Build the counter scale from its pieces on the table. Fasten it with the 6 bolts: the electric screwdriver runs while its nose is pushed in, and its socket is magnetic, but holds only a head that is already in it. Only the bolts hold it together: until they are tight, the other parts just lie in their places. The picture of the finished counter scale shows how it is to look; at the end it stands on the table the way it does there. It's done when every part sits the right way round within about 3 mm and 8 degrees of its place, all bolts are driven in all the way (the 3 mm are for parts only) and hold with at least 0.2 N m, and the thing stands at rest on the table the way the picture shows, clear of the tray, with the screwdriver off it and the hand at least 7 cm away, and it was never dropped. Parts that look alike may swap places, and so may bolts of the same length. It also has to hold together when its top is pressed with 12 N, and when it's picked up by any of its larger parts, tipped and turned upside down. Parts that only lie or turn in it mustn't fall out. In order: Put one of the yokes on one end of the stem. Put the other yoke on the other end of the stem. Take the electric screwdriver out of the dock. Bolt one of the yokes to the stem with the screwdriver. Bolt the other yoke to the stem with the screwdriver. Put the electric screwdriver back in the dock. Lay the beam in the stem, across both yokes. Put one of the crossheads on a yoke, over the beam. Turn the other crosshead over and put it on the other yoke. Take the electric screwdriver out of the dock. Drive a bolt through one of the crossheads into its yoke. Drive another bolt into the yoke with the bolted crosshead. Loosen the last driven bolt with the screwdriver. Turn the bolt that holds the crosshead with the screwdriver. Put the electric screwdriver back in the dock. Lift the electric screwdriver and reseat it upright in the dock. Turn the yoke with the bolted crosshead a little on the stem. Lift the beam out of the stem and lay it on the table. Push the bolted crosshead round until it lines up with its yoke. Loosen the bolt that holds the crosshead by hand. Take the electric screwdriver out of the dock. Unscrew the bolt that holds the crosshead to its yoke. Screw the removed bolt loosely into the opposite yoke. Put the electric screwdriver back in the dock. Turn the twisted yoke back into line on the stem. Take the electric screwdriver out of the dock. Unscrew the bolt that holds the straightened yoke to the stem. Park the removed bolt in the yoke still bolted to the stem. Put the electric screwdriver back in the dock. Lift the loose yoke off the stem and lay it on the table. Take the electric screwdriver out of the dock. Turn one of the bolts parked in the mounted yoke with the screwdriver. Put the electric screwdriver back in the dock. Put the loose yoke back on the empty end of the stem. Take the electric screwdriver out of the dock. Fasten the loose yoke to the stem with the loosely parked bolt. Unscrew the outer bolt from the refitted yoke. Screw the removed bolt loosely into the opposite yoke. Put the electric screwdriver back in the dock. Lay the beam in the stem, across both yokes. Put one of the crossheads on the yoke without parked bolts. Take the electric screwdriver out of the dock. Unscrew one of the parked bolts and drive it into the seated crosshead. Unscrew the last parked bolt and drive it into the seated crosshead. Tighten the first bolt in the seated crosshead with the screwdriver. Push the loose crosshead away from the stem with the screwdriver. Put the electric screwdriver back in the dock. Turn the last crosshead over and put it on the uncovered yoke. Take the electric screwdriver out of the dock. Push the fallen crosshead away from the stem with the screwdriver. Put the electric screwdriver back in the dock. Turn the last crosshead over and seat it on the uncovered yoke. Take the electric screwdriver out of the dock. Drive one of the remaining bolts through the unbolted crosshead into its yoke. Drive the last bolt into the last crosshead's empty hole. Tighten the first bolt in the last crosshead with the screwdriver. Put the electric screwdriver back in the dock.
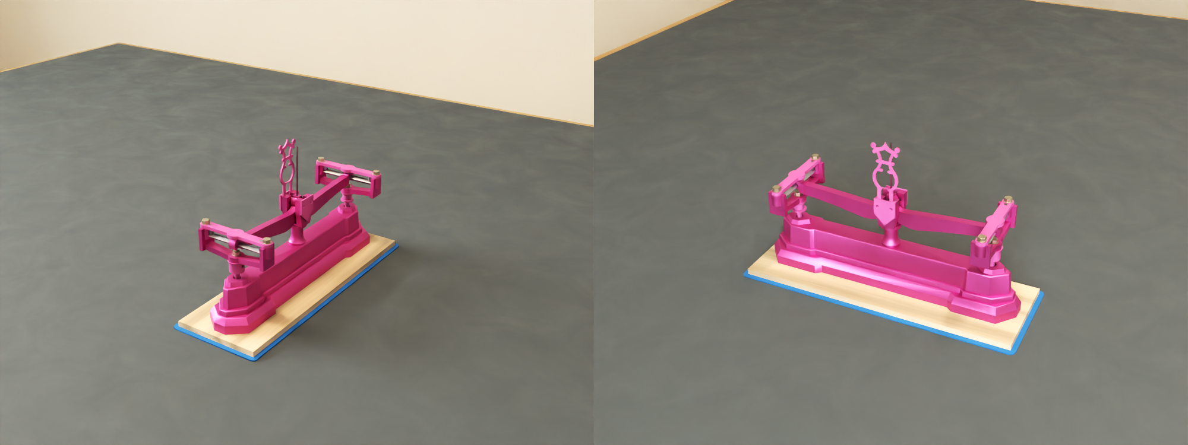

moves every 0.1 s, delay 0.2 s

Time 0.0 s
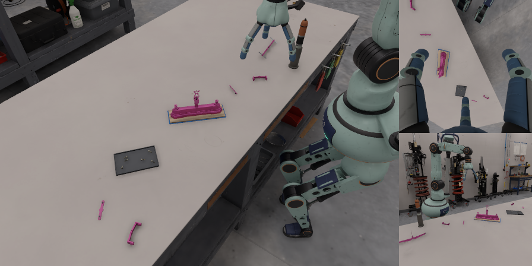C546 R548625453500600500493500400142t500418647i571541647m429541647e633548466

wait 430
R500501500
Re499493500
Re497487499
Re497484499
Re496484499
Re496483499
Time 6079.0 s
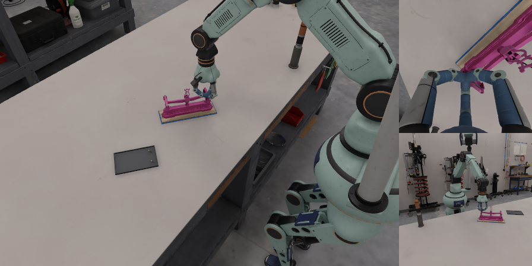C546 R505693478505600495449507586000t500495632i505503632m496502632e557573447

hold
hold
hold
hold
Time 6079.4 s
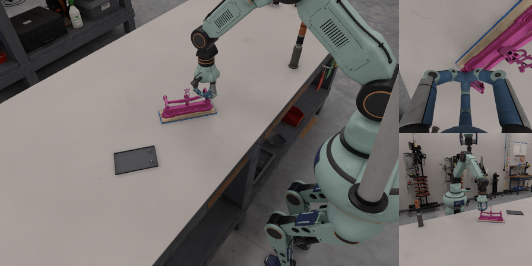C546 R505693478505600495449507586000t500495632i505503632m496502632e557573447

hold
hold
hold
hold
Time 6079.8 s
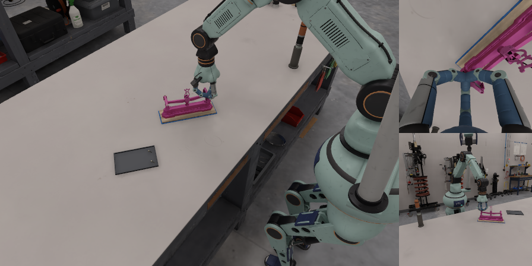C546 R505693478505600495449507586000t500495632i505503632m496502632e557573447

hold
hold
hold
hold
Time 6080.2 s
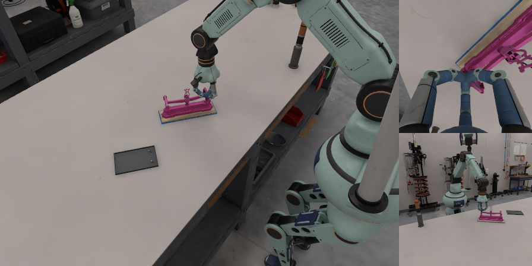C546 R505693478505600495449507586000t500495632i505503632m496502632e557573447

hold
hold
hold
hold
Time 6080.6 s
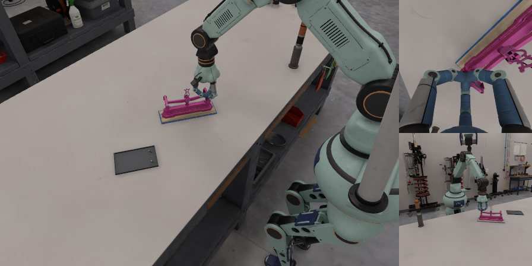C546 R505693478505600495449507586000t500495632i505503632m496502632e557573447

hold
hold
hold
hold
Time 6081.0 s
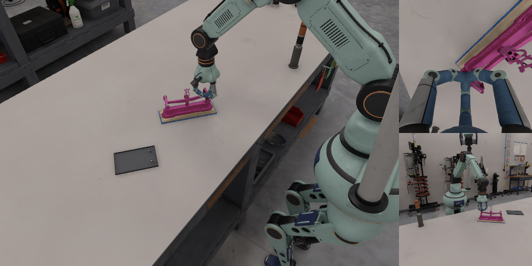C546 R505693478505600495449507586000t500495632i505502632m496502632e557573447

hold
hold
hold
hold
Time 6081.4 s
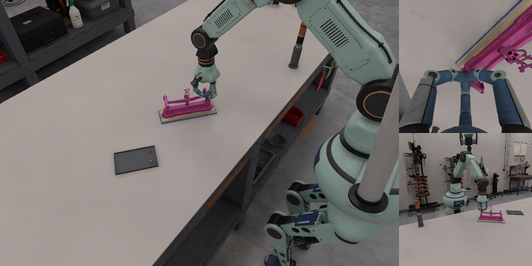C546 R505693478505600495449507586000t500495632i505502632m496502632e557573447

hold
hold
hold
hold
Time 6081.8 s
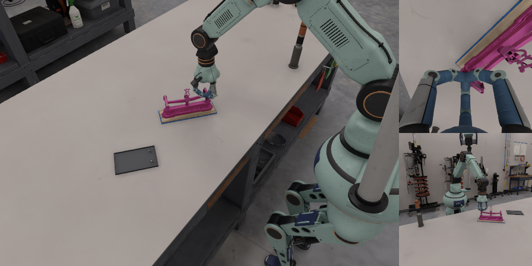C546 R505693478505600495449507586000t500495632i505502632m496502632e557573447

hold
hold
hold
hold
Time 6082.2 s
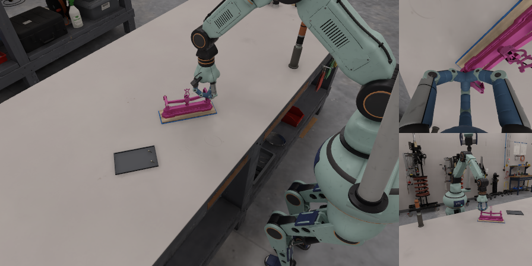C546 R505693478505600495449507586000t500495632i505502632m496502632e557573447

hold
hold
R500500499
R500501499
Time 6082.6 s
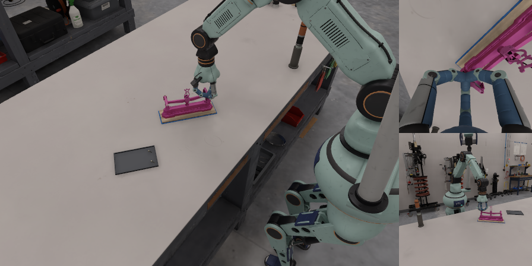C546 R505693478505600495449507586000t500495632i505502632m496502632e557573447

hold
hold
Rt500506496
hold
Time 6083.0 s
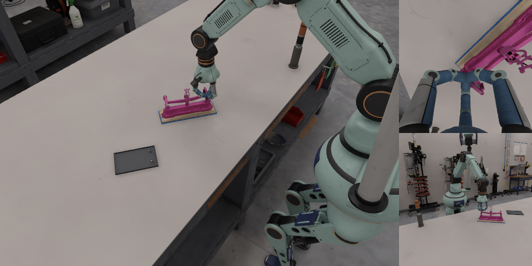C546 R505694478505600495449507586000t500495632i505502632m496502631e557573447

hold
hold
hold
hold
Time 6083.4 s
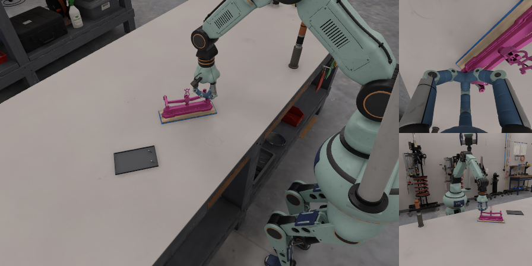C546 R505694478505600495449507586000t500494632i505502631m496502631e557573447

hold
hold
hold
hold
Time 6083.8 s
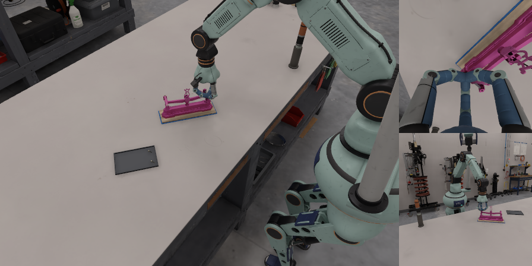C546 R505694478505600495449507586000t500495632i504502632m496502632e557573447

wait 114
Rt500507495i490495493m510495493
R500499500t500513490i484491485m516491485
R500498500t500517486i479489479m521488479
R500496500t500515487i480489480m519489480
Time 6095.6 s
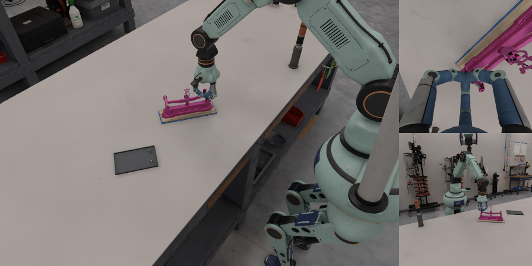C546 R505694478505600495449507586000t500495632i504502632m496502632e557573447

R500493500t500517486i479488478m521488478
R501489501t500513489i483491483m517490483
R502486502t500505495i492496493m507496493
R507486507501500501500t500487501i511507501m489506501
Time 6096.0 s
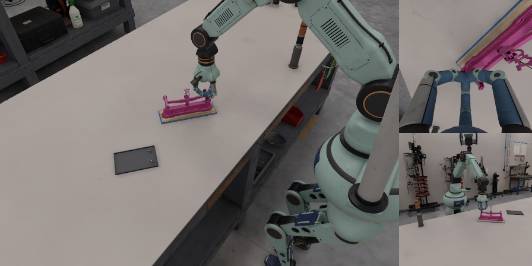C546 R505692478505600495449507586000t500496632i504502631m497502631e557572446

R513488513t500492501i506504501m493504501
R516489518502500501500t500487502i512508502m487507502
R518490521502500502500t500494501i507504501m493504502
R518491521502500502500t500487500i512507500m488507500
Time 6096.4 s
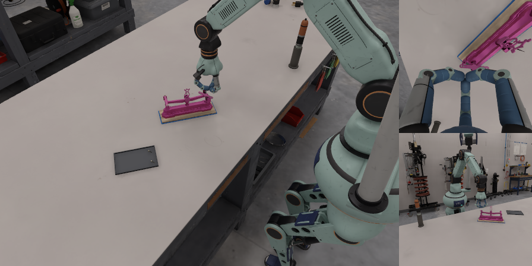C546 R509686482504600496449506586008t500487632i510506632m490506632e563567446

R519491520502500501500t500493501i506503501m494503501
R515492516502500501500t500489501i510506500m490506500
R511495512501500501500t500489505i513507507m487507507
R506497507t500490505
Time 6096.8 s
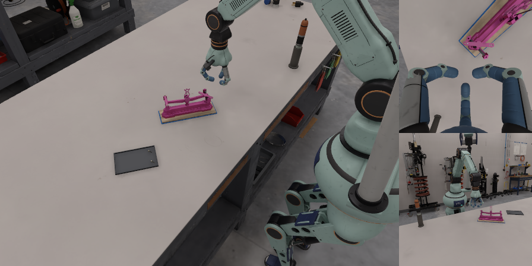C546 R517681491501600499449501586033t500475634i521512633m479512633e568563448

hold
hold
Rt500498500
Rt500499500
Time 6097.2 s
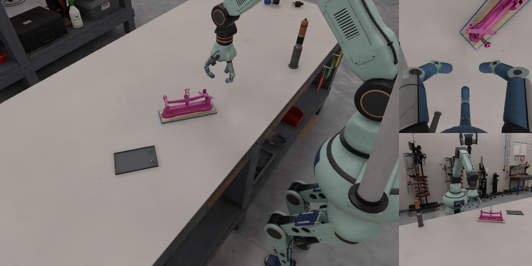C546 R519680494500600499449501586058t500464639i533519639m467518639e569563449

hold
hold
hold
hold
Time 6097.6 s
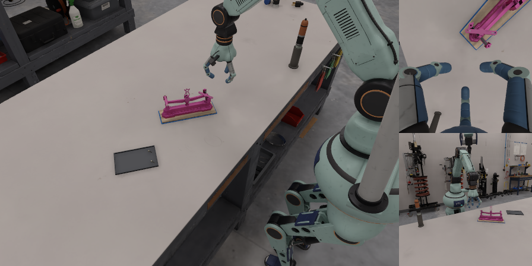C546 R519680494500600499449501586059t500463639i533519640m467518640e569563449

hold
Rt500499501
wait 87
R499500500t500502499i499500500m501500500
R496499499500498500500t500505499i495497499m505498499
R492499497500496500500t500510496i488493496m512494496
R488500495500494500500t500517493i479488490m521488490
R484500493501492500500t500515493i481489490m519489490
